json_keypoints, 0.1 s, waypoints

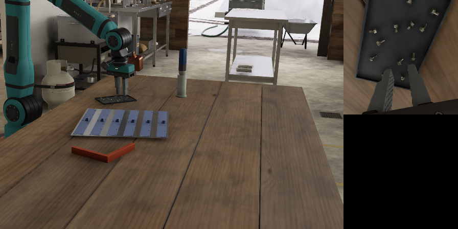R 535 -202 29, 5 9 -99, -86 51 0, 22. Base. Camera 667 -2103 502, 4 96 -29, 100 -3 3
{"arm": {"points": [529.1, -213.1, 148.5, 553.3, -213.1, 29.0, 516.8, -191.4, 29.2]}, "base": [0.0, 0.0, 0.000]}

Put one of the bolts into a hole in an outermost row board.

{"arm": {"points": [542.2, -202.3, 149.5, 562.3, -186.0, 31.3, 531.6, -178.9, 31.3]}, "base": [-0.3, 0.2, 0.000]}
